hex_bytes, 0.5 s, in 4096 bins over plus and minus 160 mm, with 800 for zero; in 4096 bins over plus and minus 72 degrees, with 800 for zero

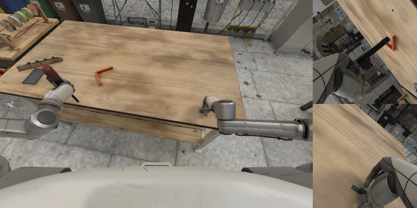R 289 668 370, 0 100 0, 13 0 99, 8, tips 17 34 123, 18 68 124, 7 47 80, -11 43 71. L -458 441 390, -71 7 70, -70 -12 -70, 0, tips 23 -68 113, 22 -45 68, 7 -43 69, -11 -40 63. Base. Head 0 58. Camera 681, 0 85 53, 100 0 0

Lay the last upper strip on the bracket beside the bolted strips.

8068068458028047FEEDF8008008008007F4800800800800800800800800800800800800800FFF8008008008008008007F280080B800800800800800800800800
